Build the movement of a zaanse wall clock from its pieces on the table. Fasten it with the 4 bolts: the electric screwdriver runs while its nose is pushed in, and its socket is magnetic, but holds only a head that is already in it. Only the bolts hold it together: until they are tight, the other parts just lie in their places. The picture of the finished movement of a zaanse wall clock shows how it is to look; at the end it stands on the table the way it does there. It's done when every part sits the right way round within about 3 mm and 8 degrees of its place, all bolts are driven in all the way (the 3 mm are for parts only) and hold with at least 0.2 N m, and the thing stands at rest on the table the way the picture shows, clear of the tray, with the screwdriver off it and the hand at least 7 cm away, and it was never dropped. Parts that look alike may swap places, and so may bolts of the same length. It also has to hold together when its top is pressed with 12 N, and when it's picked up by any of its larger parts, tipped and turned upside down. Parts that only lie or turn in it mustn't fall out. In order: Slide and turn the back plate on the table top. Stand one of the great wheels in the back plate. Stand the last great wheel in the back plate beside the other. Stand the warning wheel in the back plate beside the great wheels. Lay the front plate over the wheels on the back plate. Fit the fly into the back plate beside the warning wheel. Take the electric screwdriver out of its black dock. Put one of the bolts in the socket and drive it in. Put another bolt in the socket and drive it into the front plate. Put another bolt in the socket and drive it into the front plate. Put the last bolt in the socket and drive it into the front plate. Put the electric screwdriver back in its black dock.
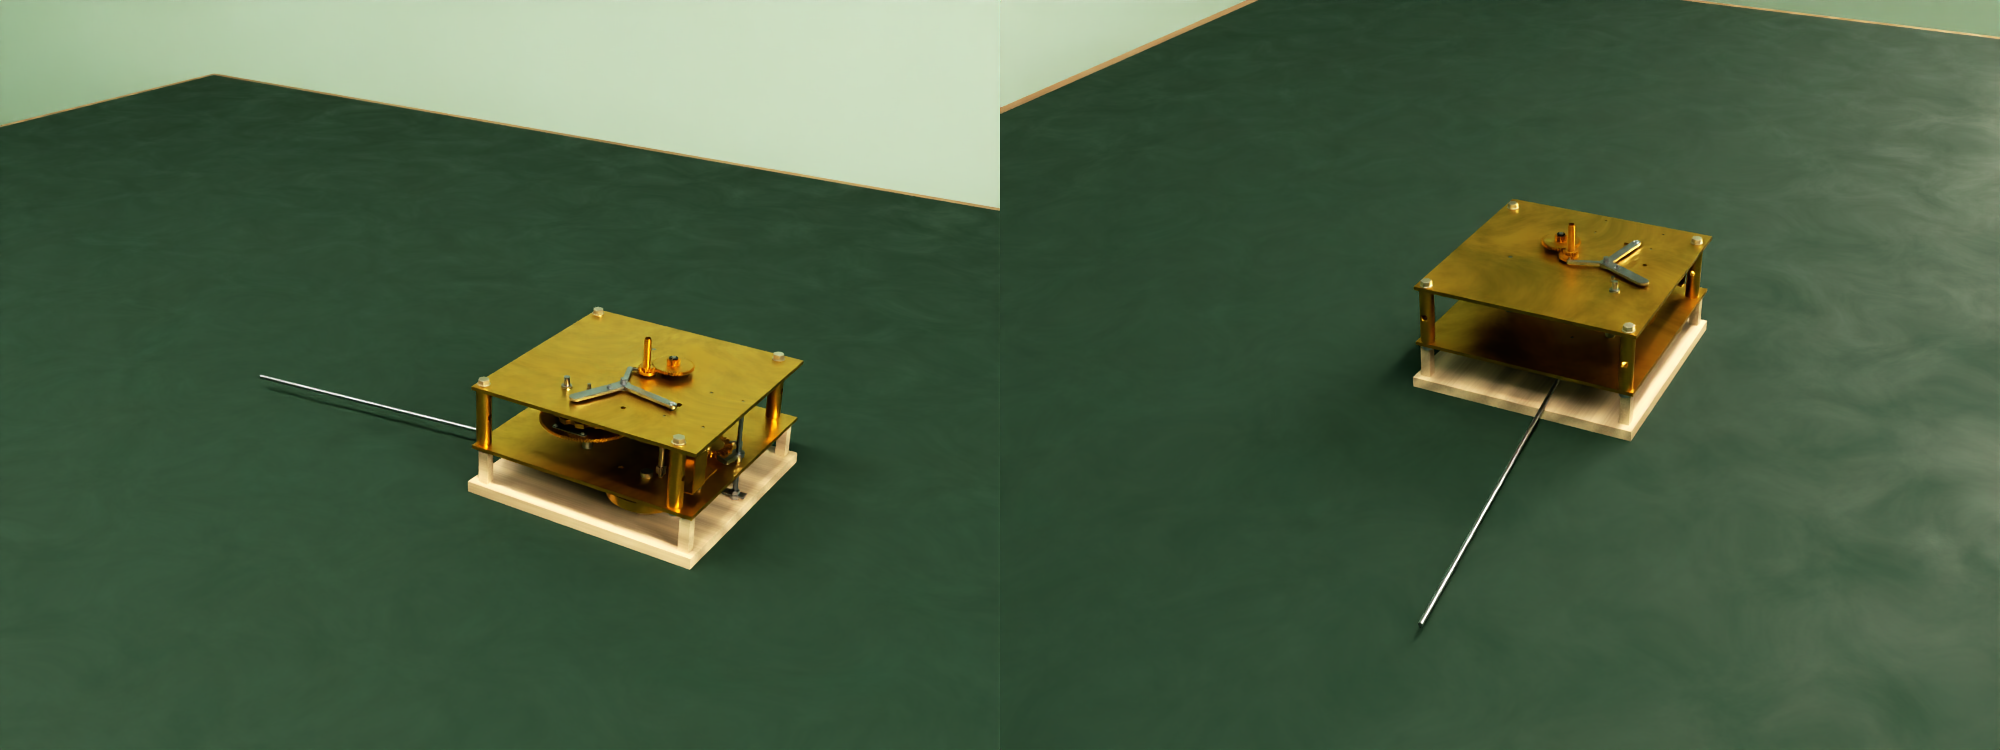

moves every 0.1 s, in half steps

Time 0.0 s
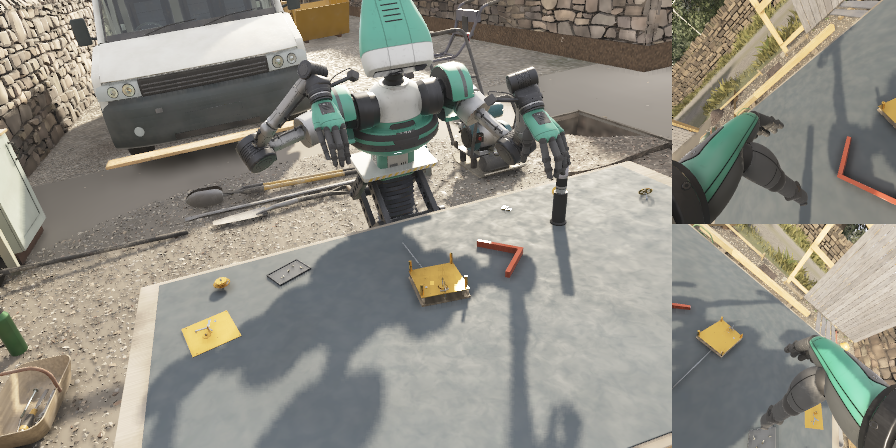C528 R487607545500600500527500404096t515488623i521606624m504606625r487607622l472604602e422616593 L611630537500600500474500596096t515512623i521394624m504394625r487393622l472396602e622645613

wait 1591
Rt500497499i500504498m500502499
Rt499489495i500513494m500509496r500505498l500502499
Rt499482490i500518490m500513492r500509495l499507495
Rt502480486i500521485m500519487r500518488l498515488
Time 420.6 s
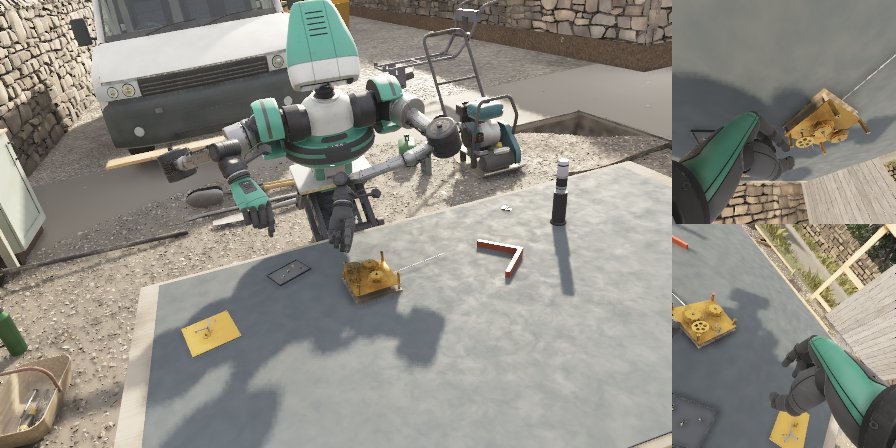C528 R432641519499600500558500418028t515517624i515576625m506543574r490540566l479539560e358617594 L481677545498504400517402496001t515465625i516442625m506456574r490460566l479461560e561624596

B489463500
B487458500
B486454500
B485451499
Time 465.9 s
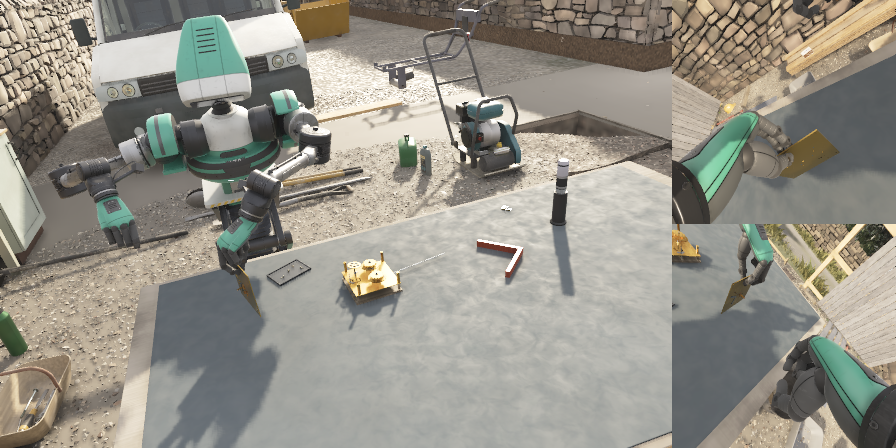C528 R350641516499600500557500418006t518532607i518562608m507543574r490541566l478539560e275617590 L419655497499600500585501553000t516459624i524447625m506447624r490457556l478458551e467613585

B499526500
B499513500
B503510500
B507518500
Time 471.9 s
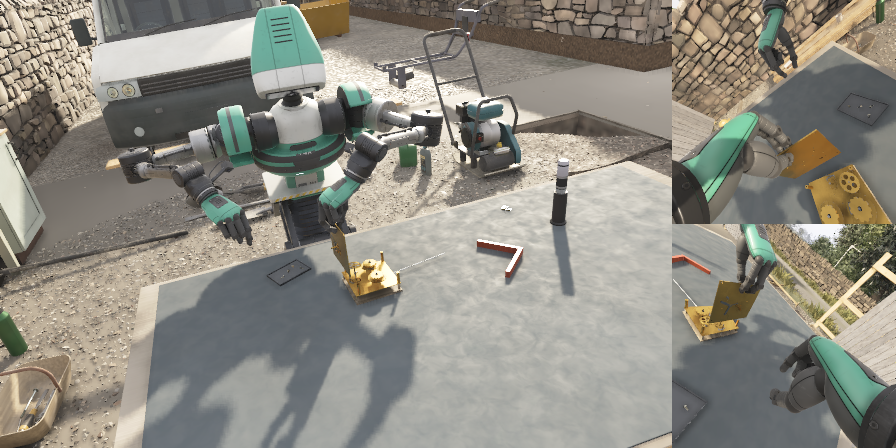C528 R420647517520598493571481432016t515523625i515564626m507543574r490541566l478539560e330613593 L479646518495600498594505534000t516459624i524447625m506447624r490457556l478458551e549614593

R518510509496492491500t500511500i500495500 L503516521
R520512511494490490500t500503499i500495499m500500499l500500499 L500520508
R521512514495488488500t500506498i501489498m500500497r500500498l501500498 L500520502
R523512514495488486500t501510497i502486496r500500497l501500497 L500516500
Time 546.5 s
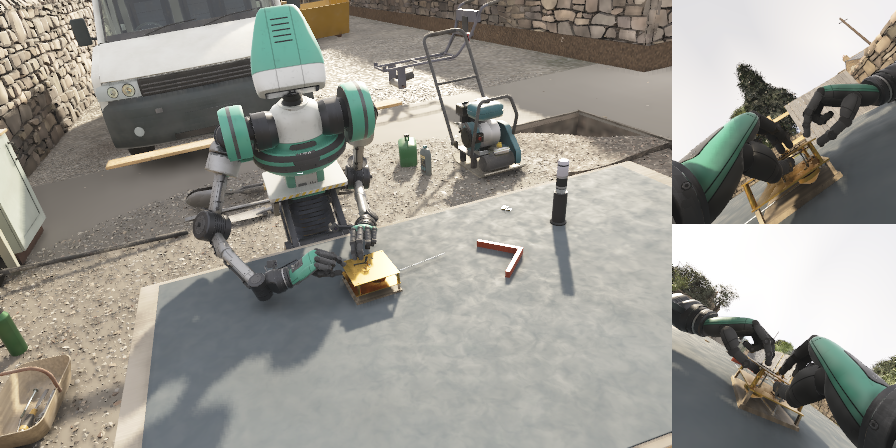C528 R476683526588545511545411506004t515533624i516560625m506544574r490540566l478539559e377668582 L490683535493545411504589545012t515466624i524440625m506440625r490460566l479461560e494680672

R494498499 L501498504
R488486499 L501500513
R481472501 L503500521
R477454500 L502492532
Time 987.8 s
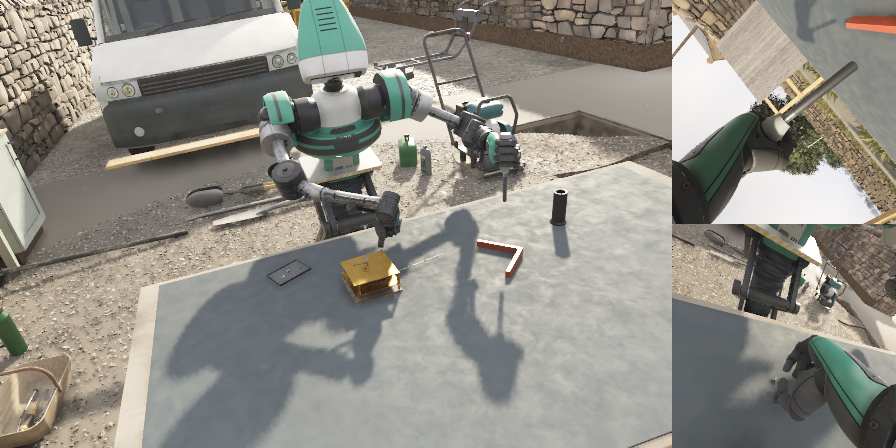C528 R508692567485599506515497599003t518534606i518560607m506544574r490540566l479539559e445637582 L611631550582501443557494582000t535435602i520462568m505463568r491468564l478469561e601647678

Lt499495497i502494488r499490490
hold
hold
Li501494488
Lm500494489
Lr500490490
hold
Lt498495497
hold
hold
hold
Lt499495498r499491490
hold
Lm501494489
hold
hold
hold
Lt498494496
Lr498491490
Lm500494488
hold
hold
hold
Lt499494496i500494488
Lm499494489r499490490
hold
Li501494488
Ll500489486
hold
hold
hold
Lm500494488r500490490
hold
hold
hold
Ll499490486
hold
Lm501494489
Lt498494495r499491490l500490486
hold
hold
hold
Lt499494497
Li502494488
Lt499495497m500494488
Lr498491490
Li501494488
Lm499494489
hold
hold
hold
Lr499490490l499490487
Lt499495497
hold
hold
Lm500494488
hold
Lr500490490l500490486
hold
hold
hold
Lt498494497
Li500494488m501494489
hold
Lr499491490
Li501494488
hold
hold
Lm500494489
hold
Lr498491490l499490487
hold
hold
Lm499494488
hold
hold
Lr499490490
hold
hold
Lm500494489
Lr500490490
hold
Lt499494495i502494488l500489486
hold
hold
hold
Li501494488m500494489
hold
Lt499495497r499491490
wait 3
Ll499490487
R498500501 Lr498491490
Lt498495498
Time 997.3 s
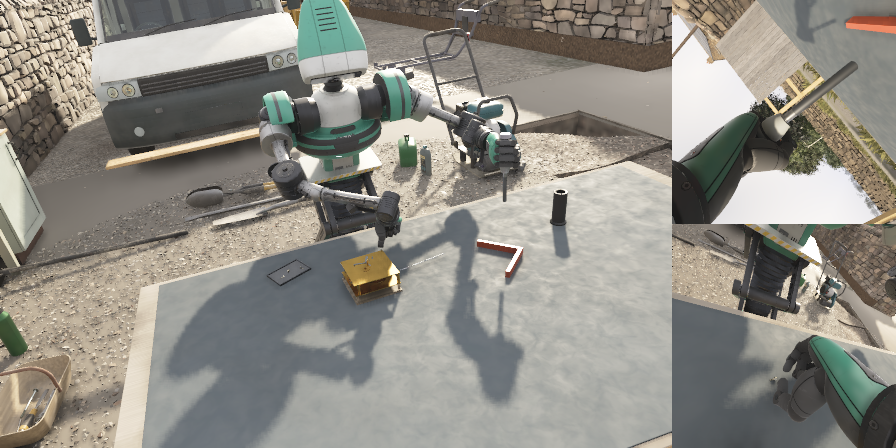C528 R508692567485599506515497599003t518534606i518560607m506544574r490540566l479539559e445637582 L611631550582501443557494582000t535434601i520462568m505463568r491468564l478469561e601647678

hold
R500498500
Lm501494488
hold
Li500494488r499490490
hold
Lt499494496
hold
Lm500494489
Li501494488
Lr500490490
hold
hold
hold
Lm499494488
Lt498494496
Ll500490486
Lr499491490
hold
Lt499494496
hold
Li502494488m500494489
hold
hold
Lr498491490
hold
Ll499490486
Li501494488
hold
Lr499490490
Lm501494488
hold
hold
hold
Lr499490490
hold
Lm500494489
hold
hold
Li500494488
hold
hold
Lm499494489
Lr500490490l500490486
hold
Li501494488
hold
hold
hold
Lm500494488r499491490
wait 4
Li502494488
hold
hold
Lt498494495
Lm501494489r498491490
hold
Li501494488
Lt499494497
hold
hold
Lm500494489r499490490
hold
Lt498494496l499490487
hold
hold
Lm499494488
Li500494488
Lt499494497
Lr500490490
hold
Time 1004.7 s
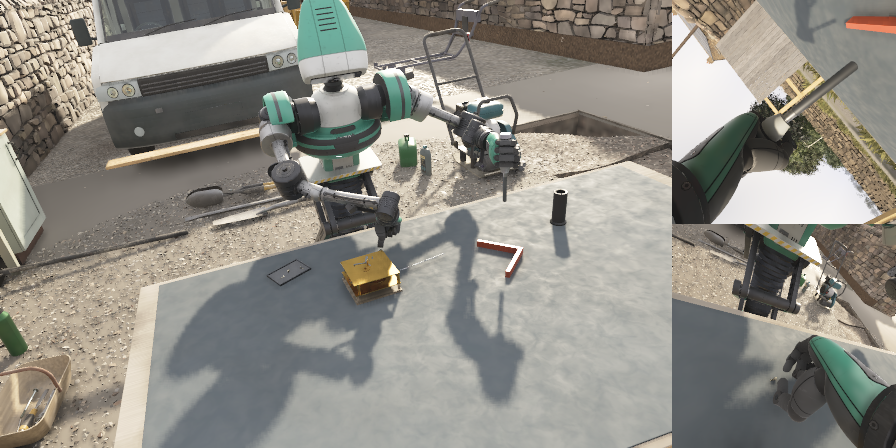C528 R507692567485599506515497599003t518534606i518560607m506544574r490540566l479539559e445637582 L611631550582501443557494582000t535435602i520462568m506463568r491468564l478469561e601647678

Ll500490487
hold
Li501494487m500494489
hold
hold
Lr499491490
hold
Lt498494495
hold
Lm501494489
Li502494488
hold
hold
hold
Lr498491490
Lt499495497i501494488m500494488
hold
hold
hold
Lm499494489r499490490
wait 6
Lr500490490
Lm500494488
Li500494488
hold
hold
Li501494488
hold
Lr499491490
Lm501494489
hold
hold
hold
hold
hold
Lm500494489
Lr498491490
hold
Lt499494497
hold
hold
Lm499494488r499490490
Ll499490486
Lt498494496
hold
hold
Li502494488
Lr500490490
Lm500494489
Li501494488
hold
hold
hold
Ll500490486
hold
Lm501494489
Lr499491490
hold
Lt499494496
hold
hold
Lm500494488
Lr498490490
hold
Lm499494489
hold
hold
hold
hold
Lr499490490
hold
hold
Lm500494488l500490487
hold
hold
Lr500490490
hold
hold
hold
Ll499490487
Lm501494489
Li500494488
Lr499491490
hold
Li501494488
hold
Lm500494489
hold
Lr498490490
hold
hold
Lm499494488
hold
hold
Lr499490490l500490486
hold
hold
hold
Lm500494489
hold
Lr500490490
hold
hold
hold
hold
Lt498494496
Lm501494489
Li502494488
Lr499491490
hold
Li501494488
hold
Lm500494488
hold
Lr498490490
hold
Lm499494489
hold
Lt499494496l499490487
hold
hold
Lr499490490
hold
hold
Lm500494488
hold
hold
Lr500490490
hold
hold
Ll500490486
hold
Lm501494489
hold
Li500494488
Lr499491490
hold
Lm500494489
Li501494488
Lt498494497r498490490
hold
hold
Lm499494488
hold
hold
Lr499490490
hold
Lt499494495
Lm500494489
hold
hold
Lr500490490
hold
Li502494488
hold
Lt499495497m501494489
Ll500490487
hold
Ll499490487
Li501494488r499491490
hold
Lm500494488
hold
Lr498490490
Lm499494489
hold
hold
Li500494488
hold
hold
Lt498495497
Lr499490490
hold
Li501494488m500494488
hold
Lr500490490l500490486
hold
hold
hold
Li502494488m501494489
hold
hold
hold
Lt499494497r499491490
hold
Lm500494488
hold
Li501494488r498490490
Lm499494489
hold
hold
hold
hold
hold
Li500494489r499490490
hold
Lt499493495
Lm500494488
hold
Li501494488
hold
Lr500490490
hold
Lt498494496m501494489l500490487
hold
hold
Ll500491487
hold
Li502494488
Lm500494488r499491490
hold
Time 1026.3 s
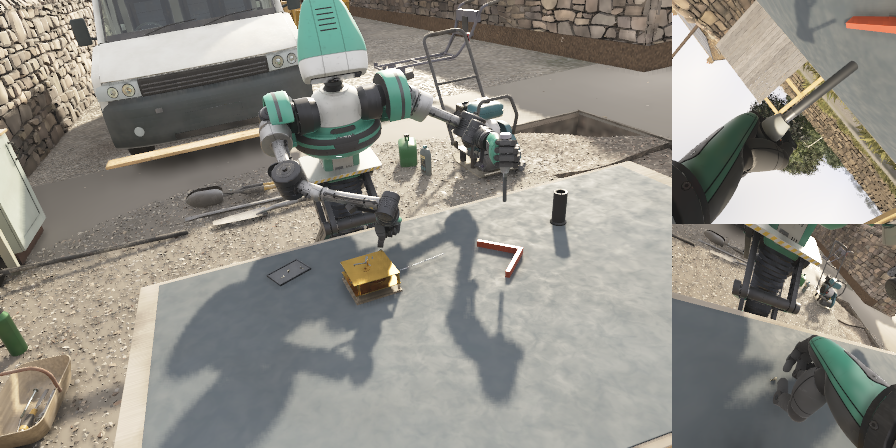C528 R507692567485599506515497599003t518534606i518560607m506544574r490540566l479539559e445637582 L611631550582501443557494582000t535435602i520462568m506463568r491468564l479469561e601647678

hold
Li501494488
Lr498490490
Lm499494489
hold
hold
Lt499495497
hold
hold
Lr499490490
hold
hold
Lm500494488
hold
hold
hold
Lr500490490
hold
hold
Lm501494489
hold
hold
Li500494488
Lr499490490
Ll499491487
Li501494488m500494488
Lr498491490
hold
Lm499494489
Ll500491487
hold
hold
hold
Lr499490490
hold
hold
Lm500494488
hold
Lr500490490
hold
hold
hold
Ll501490487
Lm501494489
hold
Lr499490490
Ll500491487
hold
hold
Lm500494489
Li502494488r498491490
Ll500491487
hold
Li501494488m499494488
Lt498494496
hold
Ll499491487
hold
Lr499490490
Ll500491487
hold
hold
Lm500494489
hold
Lr500490490
hold
hold
hold
hold
Lt499495497
hold
Lm501494489r499490490
hold
Ll501490487
Lt498495497i500494488
hold
Lm500494488r498490490
Ll500491487
hold
hold
Li501494487m500494489l500491487
hold
hold
hold
hold
Lt499495497m499494488r499490490
hold
Li502494488
hold
hold
Ll499491487
hold
Lm500494489
Lr500490490
Ll500491487
Li501494488
hold
Lt499494496
hold
Lr499490490
hold
Lm500494489
hold
hold
Li500494488r498490490
Ll500491487
hold
hold
hold
hold
Li501494488l501491487
Lr499490490
Lm501494488
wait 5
Lt498494497m500494489
hold
hold
Li502494488r500490490
hold
Lm499494488l500491487
hold
Lt499494495
Lr499490490
Li501494488
hold
hold
hold
Lr498490490
Lm500494489
Lt498495497
hold
hold
hold
hold
Lr499490490l499492487
R500498500
Li500494488
hold
R498498500 Lt499495498l500491487
hold
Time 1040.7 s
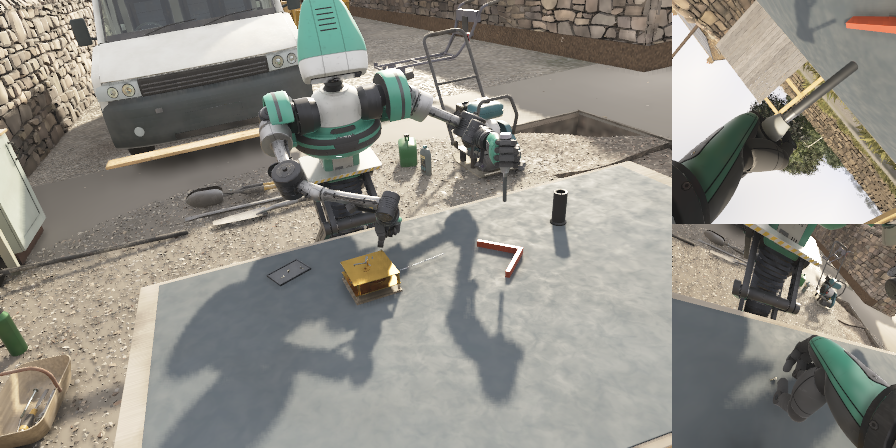C528 R507692567485599506515497599003t518534606i518560607m506544574r490540566l479539559e445637582 L611631550582501443557494582000t535435602i520462568m505463568r491468564l478469561e601647678

R498498501 Lm501494488
Lt499494496i501494488
hold
Ll500491487
Lr500490490
Ll501491487
R500498500 Lm500494489
hold
Li501494488
Lr499490490
hold
hold
Lm499494489
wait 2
Lt499494496r498490490
hold
Ll500492487
hold
R500504502
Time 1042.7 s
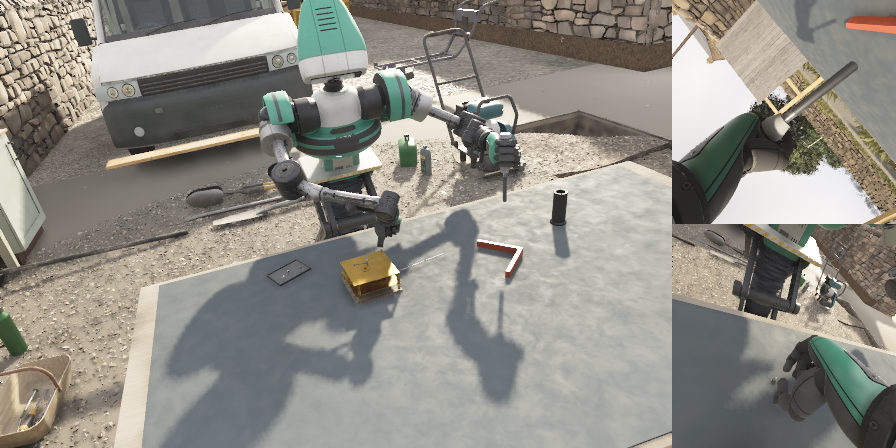C528 R507692567485599506515497599003t518534606i518560607m506544574r490540566l479539559e445637582 L611631550582501443557494582000t535435602i520462568m505463568r490468564l478469561e601647678

R498512501t500499500 Lt498493495i502494488
R497522503e502502500 Lm500494488r499490490
R497528503
R498528501
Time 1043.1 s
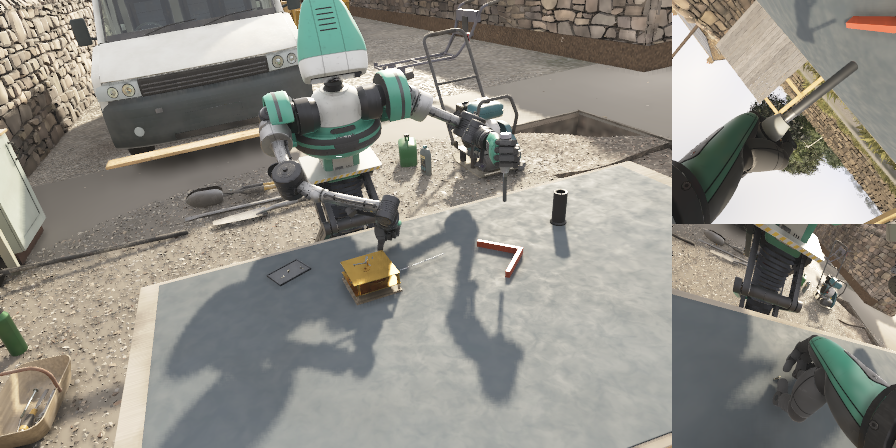C528 R507696567485599506515497599004t518533606i518560607m506544574r490540566l479539559e445637582 L611631550582501443557494582000t535435602i520462568m505463568r491468564l478469561e601647678

R496526501
R496518501 Li501494488
R498514501
R498508501 Lt499494496
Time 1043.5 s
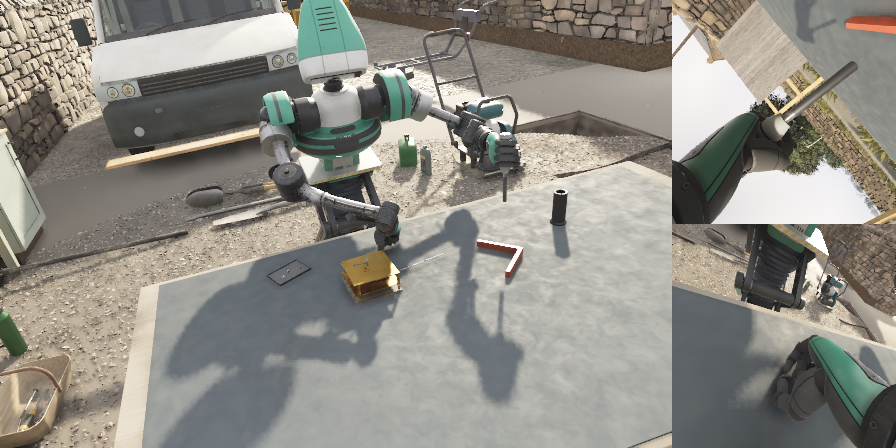C528 R506700567485599506515496599004t518533606i518560607m506544574r490540566l479539559e446639583 L611631550582501443557494582000t535435602i520462568m505463568r491468564l478469561e601647678

R498504501 Lm501494489
Rt500500501 Ll499489487
Lr500490490
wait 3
Lm500494488l499489486
Rt500499502 Lr499490490
Lt498494497
Lm499494489
hold
Rt500500501
Rt500502499i500498499m500500499r500501499 Lr498490490
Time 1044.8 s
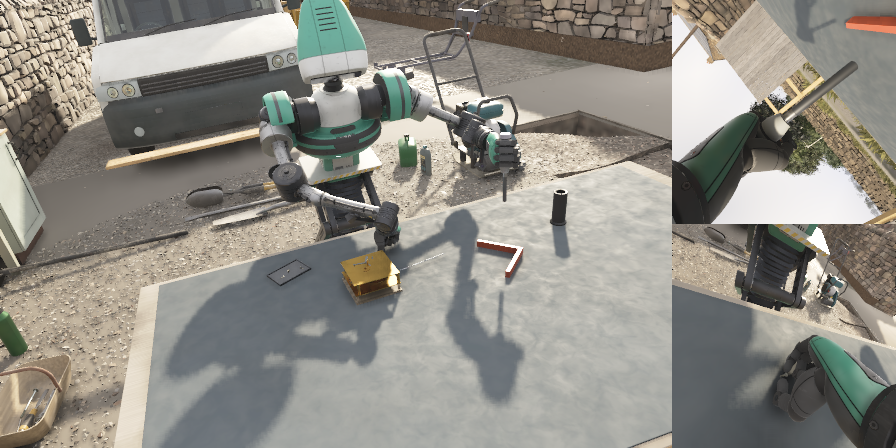C528 R506700567485599505515497599004t517533606i518560607m506544574r490540566l479539559e445639583 L611631551582501443557494582000t535435603i520462568m505463568r491468564l478469561e601647678

Rt501504499i501497499m500500497r500500497l501500497 Li500494488
Rt501505498i501496498r500500497
Ri501496499m500500497r500500497
R500502500t500503499i500497499m500500497r500500497l501500497 Ll500490486
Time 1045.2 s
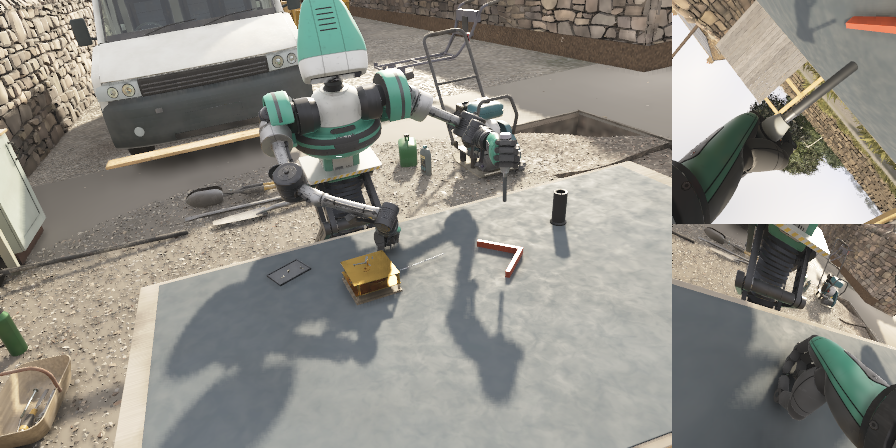C528 R506701567485599506515497599000t518538604i519556606m506544571r490540562l479539557e445639583 L611631550582501443557494582000t535435603i520462568m505463568r490468564l478469561e601647678

Rt500500501i500499500m500500497r500500497
Rt500502500i500499500m500500497r500500497l500500498 Li501494488
Rt499496503i499502502m500500506r500500505l499500504 Lt499493495m500494488r499490490
Rt499497502l499500505
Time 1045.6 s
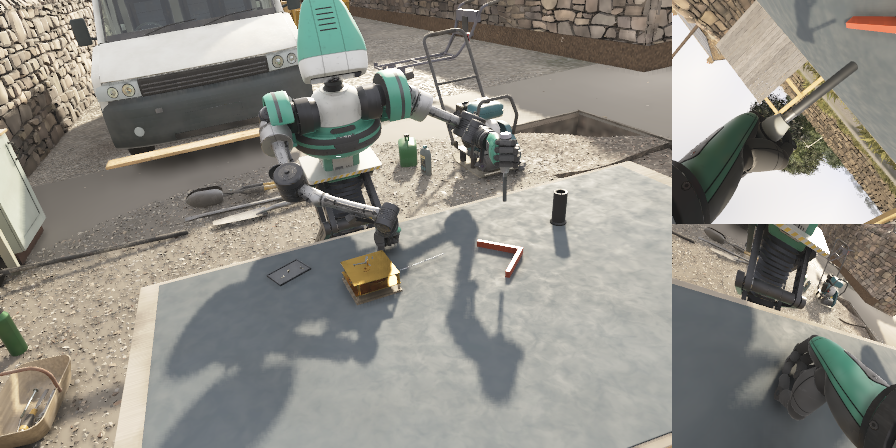C528 R506701567485599506515497599000t518539604i519555606m506544569r490540561l479539555e446639583 L611631551582501443557494582000t535435602i520462568m505463568r490468564l478469561e601647678

Rt499500501i500499500m500500504r500501504l500500503
Rt500503499i501496498m500500497r500501498l500501498
Rm500500497r500500497l501501497 Lm501494489
Rt500503499i500497499m500500497r500500497 Lt499494496i502494488
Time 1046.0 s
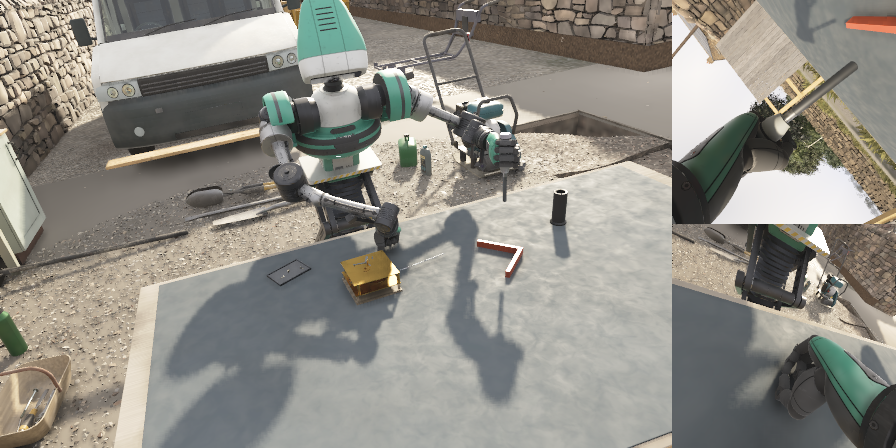C528 R506701567485599506515497599000t518540604i519554606m506544571r490540563l479540556e446639583 L611631550582501443557494582000t535435602i520462568m505463568r491468564l478469561e601647678

R500500502m500500497r500500497l501501498
Rm500500497l500500498 Lr500490490
Rt500503499i500497499m500500497r500500497l500500498
Rm500500497l500500498
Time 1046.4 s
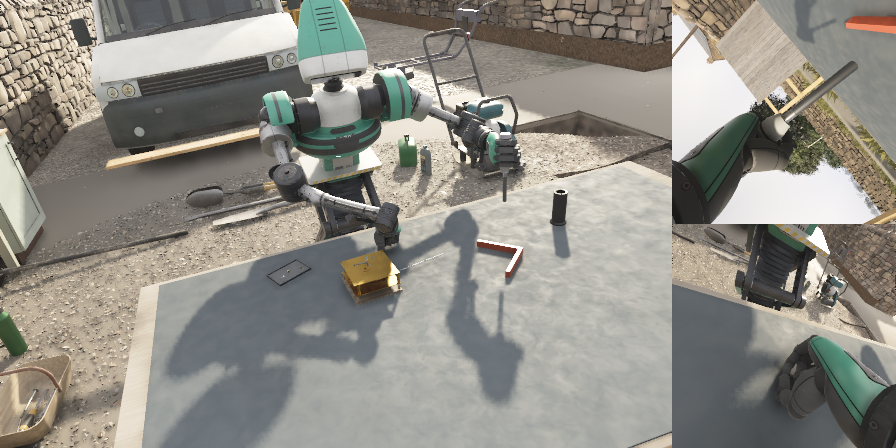C528 R506701567485599506515497599000t518540604i519553606m507544567r490540560l479540554e446639583 L611631551582501443557494582000t535435602i520462568m506463568r491468564l478469561e601647678

Rm500500497r500501497l500501498 Li501494488
Rm500500497 Lm500494489
Rt500504499m500501498l500501499 Lr499490490
Rr499501499l500501499
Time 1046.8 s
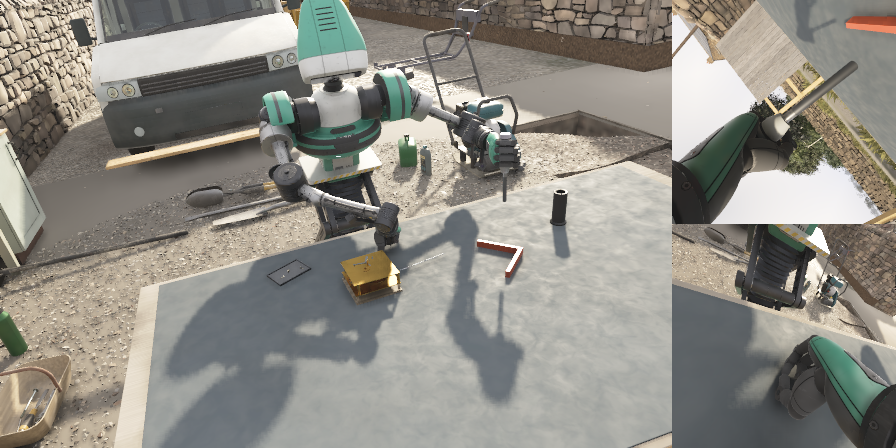C528 R506701567485599506515497599000t518540605i519553606m507544564r490541557l479541552e446639583 L611631551582501443557494582000t535435602i520462568m506463568r491468564l478469561e601647678

Rm500501499 Lm499494488
Rr499501499
R500498502i501496499r500501499
R500496500 Lr498490490
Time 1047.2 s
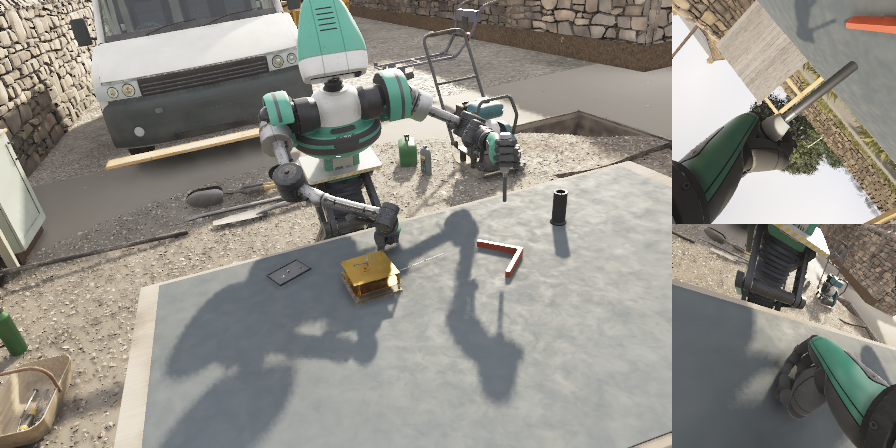C528 R506701567485599506515497599000t518540605i519553607m507545563r490542556l478542551e446639583 L611631550582501443557494582000t535435602i520462568m505463568r491468564l478469561e601647678

R500492500i501496498
R502486500r500501500 Ll499490487
R504482499 Li500494488l500490487
R502482499
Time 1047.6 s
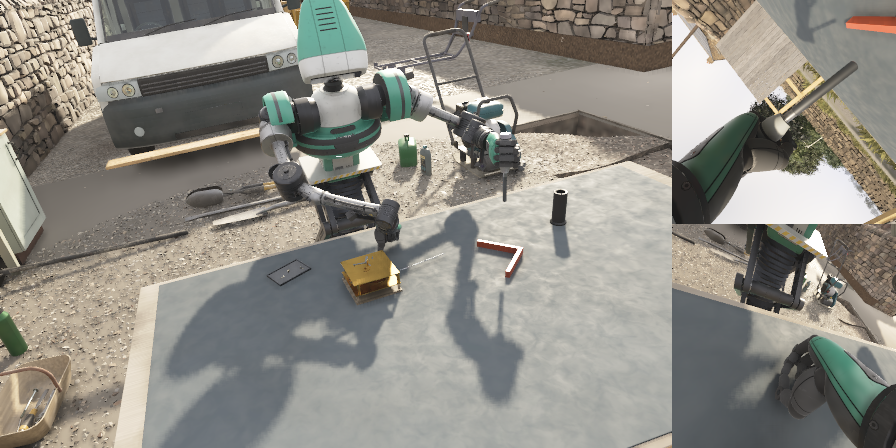C528 R507698567485599506515497599000t518540605i519553607m507545563r490543556l478542551e446639583 L611631551582501443557494582000t535435602i520462568m505463568r491468564l478469561e601647678

R502484499
R500488500 Ll499490487
Lm500494489
Li501494488r499490490
R500500500
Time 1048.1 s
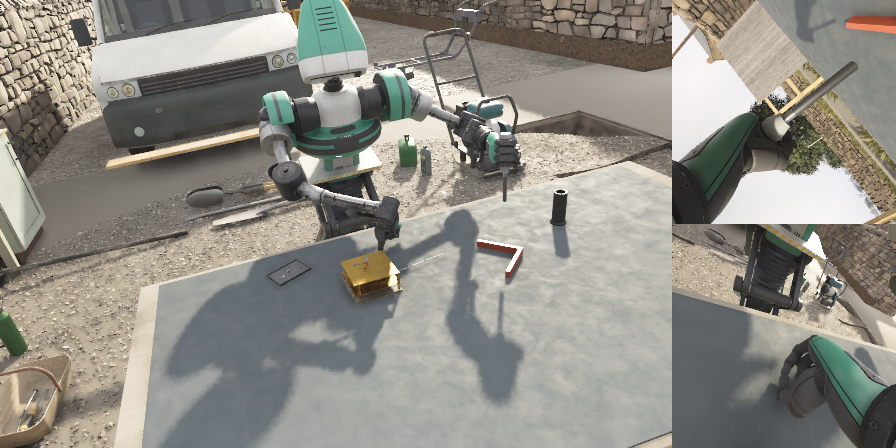C528 R507696567485599506515497599000t518540605i519553607m507545563r490543556l478542551e445638583 L611631551582501443557494582000t535435602i520462568m505463568r491468564l478469561e601647678

hold
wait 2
Rt501504498 Ll500490487
Lr500490490
Lm501494489
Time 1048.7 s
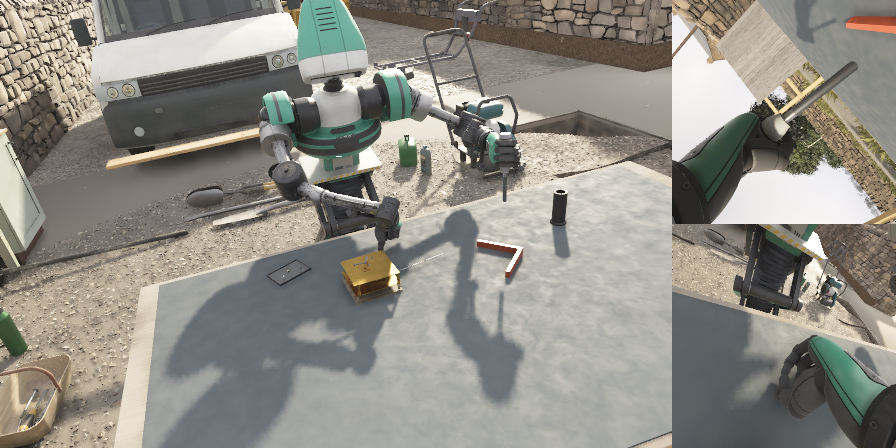C528 R507696567485599506515497599000t518540605i519553607m507545563r490543556l478542551e446638583 L611631550582501443557494582000t535435602i520462568m505463568r491468564l478469561e601647678

hold
Li502494488
hold
Lt498494496
Lr499490490
Li501494488
Lm500494489
R500496502
R500488502 Lr498490490
R502480500 Lm499494488
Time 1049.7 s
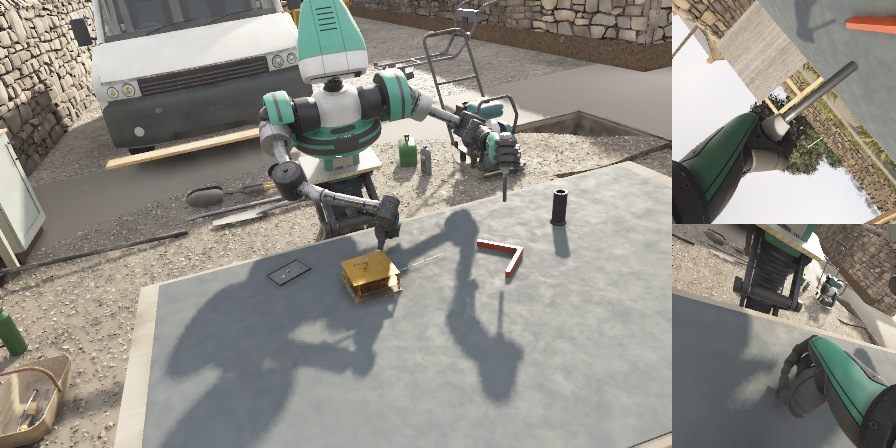C528 R507695567485599506515497599000t518540605i519553607m507545563r490543556l478542551e445638583 L611631550582501443557494582000t535435602i520462568m506463568r491468564l478469561e601647678

R506470501497502495500 Ll500490486
R512462503495504488500
R517454504492506482500
R523454506491506477500e463490491 Li501494488
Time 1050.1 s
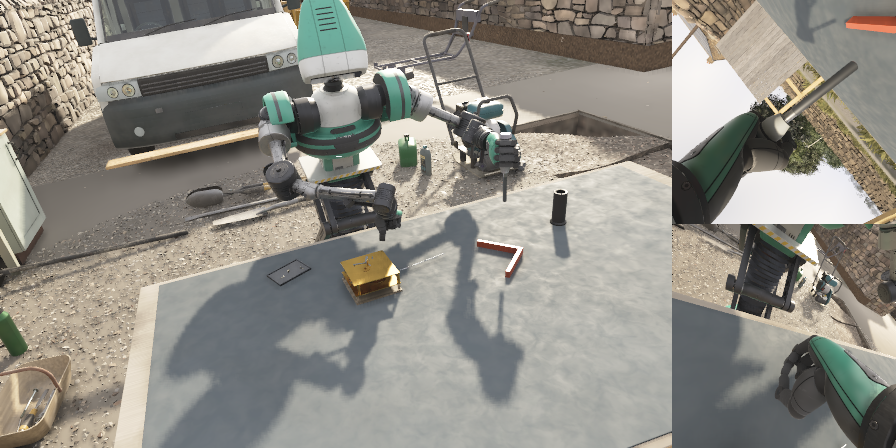C528 R510687567495600502518499598000t518540605i519553607m507545563r490543556l478542551e441636581 L611631550582501443557494582000t535435602i520462568m505463568r491468564l478469561e601647678

R530456505489508470500
R534462504487510468500
R536462505486510466500
R536462505484510465500 Lr499490490
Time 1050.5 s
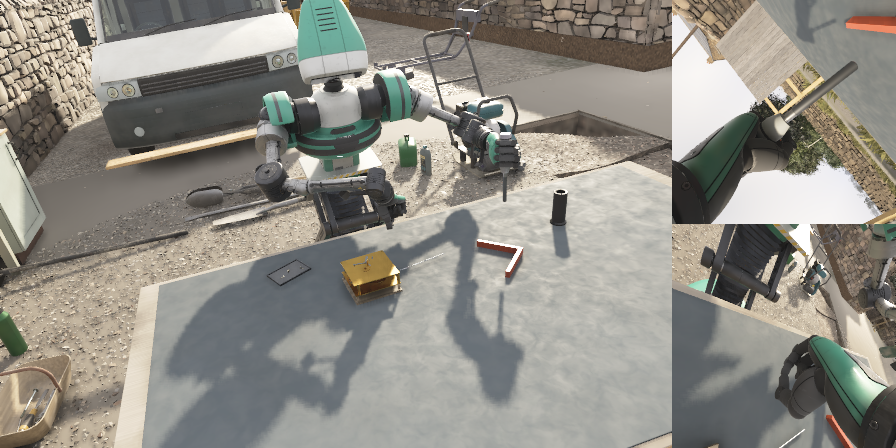C528 R518679568517598492525504597000t518540605i519553607m507545563r490543556l478542551e434636580 L611631550582501443557494582000t535435602i520462568m505463568r491468564l478469561e601647678

R536462505485510463500
R536464503485510463500 Lt499495497m500494489
R538466504487510464500
R538466504486510466500
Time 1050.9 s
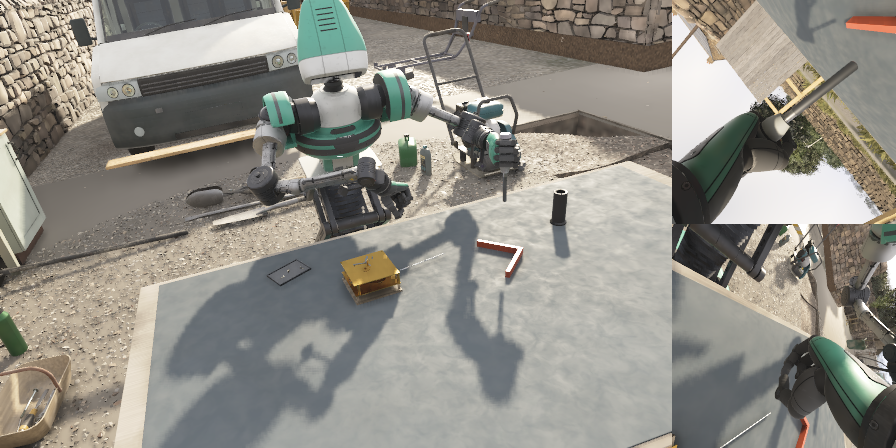C528 R527671568540590480533506594000t518540605i519553607m507545563r490543556l478542551e427638581 L611631550582501443557494582000t535435602i520462568m505463568r491468564l478469561e601647678

R538470505486510466500 Ll499490487
R538476505484510465500
R542484506485510463500e478522513
R544490507485510463500 L498498501r500490490
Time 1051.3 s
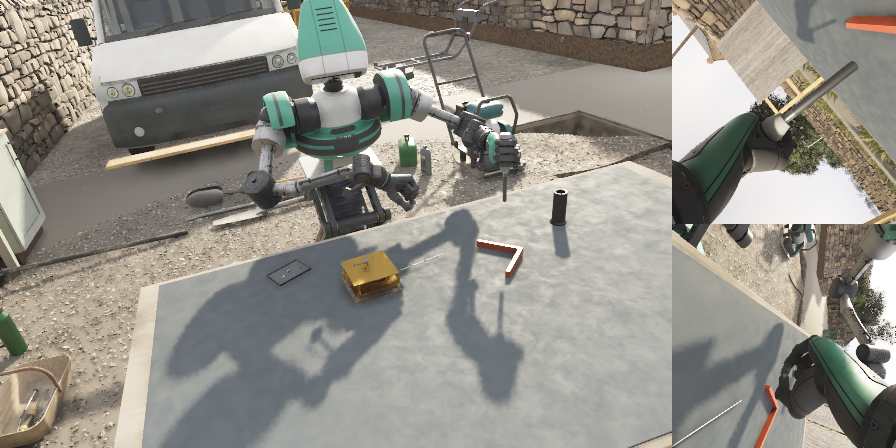C528 R536667569558575468541507591000t518540605i519553607m507545563r490543556l478542551e423642583 L611631551582501443557494582000t535435602i520462568m505463568r491468564l478469561e601647678

R546498507485510463500 L491498502502504500500
R548502506484510465500 L481496503502508500500
R548504506484510465500 L468494504500514502500
R548504506484510465500 L455494505500522502500m501494489
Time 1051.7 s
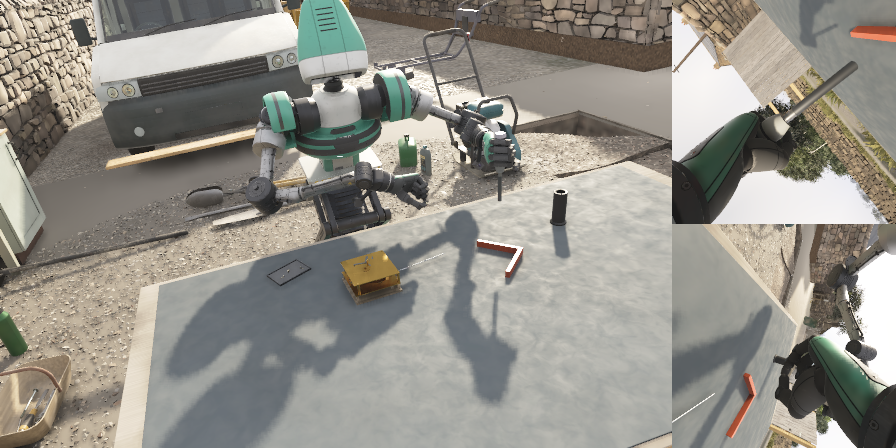C528 R546666569571555456549505587000t518540605i519553607m507545563r490543556l478542551e422649587 L606630551578502437563494577000t535435602i520462568m505463568r491468564l478469561e602645679

R548504506486510466500 L440490508500528502500r499490490
R550506505486508466500 L432486509502534500500
R549506502487508470500 L425488510502536500500i500494488l500490486
R546508497489508477500 L423488511502538500500
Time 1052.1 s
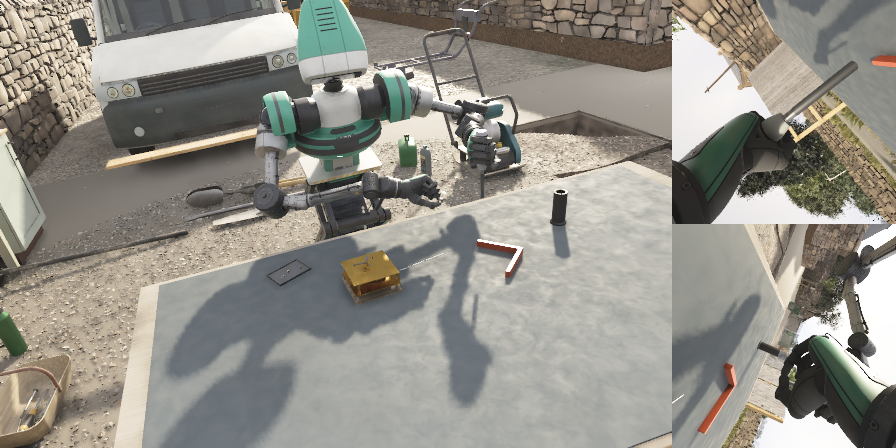C528 R557666569578534448555501583000t518540605i520553607m507545563r490543556l478542551e426657593 L592628552561502421579494561000t535435602i520462568m506463568r491468564l478469561e605638683

R541506494492506483500 L421488509500538502500m500494489
R534506490495504488500 L424488507500538502500
R521504489 L428492507501536502500r498490490
R512504493499500498500 L436496509502534500500i501494488
